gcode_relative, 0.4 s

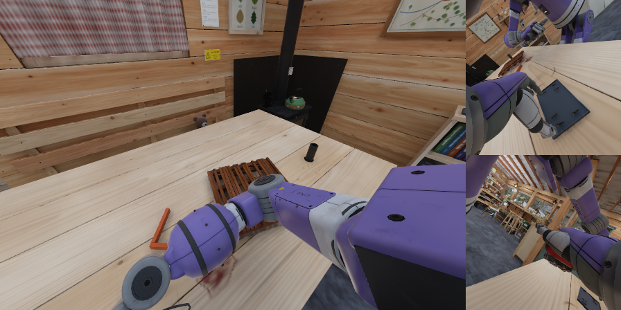R 202 168 100, -35 49 -80, -40 70 60, 0, tips 66 95 79, 21 36 74, 5 36 73, -11 34 67. L 437 459 50, -4 -13 -99, 29 95 -14, 52, tips 15 -1 124, 15 -93 126, 6 -44 74, -10 -40 66. Base. Head -38 37. Camera 170 -53 517, 63 -49 -60, -61 -79 0

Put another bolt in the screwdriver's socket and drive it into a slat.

T1 G91 G1 X-17.8 Y26.9 Z-8.4 A-0.5 B0.0 C6.1 S0.0
T1 M100 (index) -0.5 -0.5 -1.2
